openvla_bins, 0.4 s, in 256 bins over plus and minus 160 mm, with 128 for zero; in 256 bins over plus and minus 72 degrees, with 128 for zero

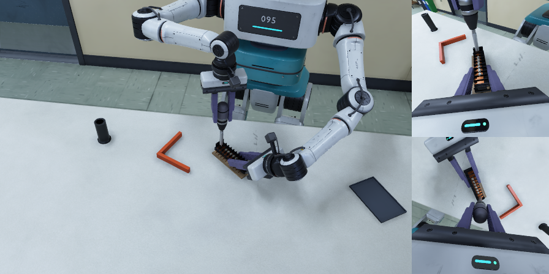R 52 -63 1196, 0 71 70, -99 11 -11, 35. L 103 73 1251, -53 -4 85, 77 -45 45, 38. Base. Camera 961, 0 -71 -70

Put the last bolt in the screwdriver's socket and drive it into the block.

128 130 129 128 128 128 51 128 128 128 128 128 128 56 128 128 128
